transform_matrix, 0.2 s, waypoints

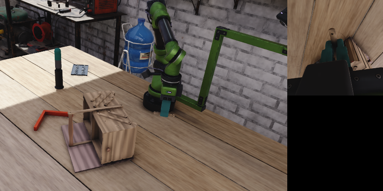R 312 223 201, 0 0 -100, 85 53 0, 11. Camera 1016 626 708, -71 -51 -49, -63 77 12
matrix: -0.532 0.847 0.000 0.312 0.847 0.532 0.002 0.223 0.001 0.001 -1.000 0.201; gripper: 0.011

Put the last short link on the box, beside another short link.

matrix: -0.479 0.878 0.000 0.350 0.878 0.479 0.002 0.190 0.002 0.001 -1.000 0.211; gripper: 0.007
